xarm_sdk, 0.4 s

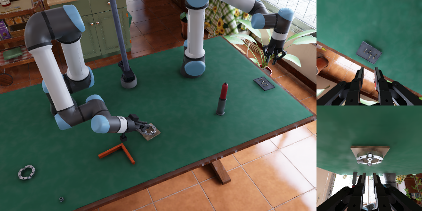R 437 -52 836, -20 77 -61, -97 -26 0, 16. L 363 766 938, 0 0 -100, -86 -50 0, 26. Camera 1264 -282 1825, -66 25 -71, 38 92 -4
right.set_servo_cartesian([436.9, -52.1, 836.4, -179.6, 52.5, -74.7])
right.set_gripper_position(162)
left.set_servo_cartesian([362.6, 766.3, 938.2, -179.8, 0.1, -59.8])
left.set_gripper_position(258)

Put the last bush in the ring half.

right.set_servo_cartesian([437.4, -54.8, 836.7, -179.8, 52.2, -74.5])
left.set_servo_cartesian([362.4, 766.4, 938.2, -179.8, 0.1, -59.8])
